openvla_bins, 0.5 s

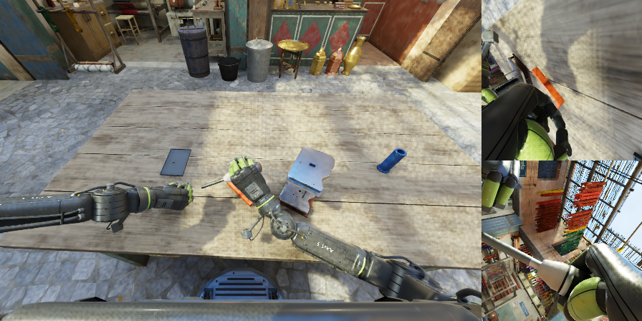R -19 11 539, -31 -59 74, -57 -51 -65, 0, tips 15 40 123, 21 48 124, 5 46 122, -12 47 122, -27 46 108. L -186 88 575, 13 -38 91, -85 -51 -10, 0, tips 17 -39 107, 19 -52 108, 7 -45 63, -10 -44 56, -22 -42 51. Base. Head 0 50. Camera 580, 0 -64 -77

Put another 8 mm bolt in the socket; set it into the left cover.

128 128 128 128 128 128 0 128 128 128 128 128 128 128 128 128 128 128 128 128 128 128 132 131 126 134 131 145 0 128 128 128 128 128 128 128 128 128 128 128 128 128 128 128 128 128 128 128 128
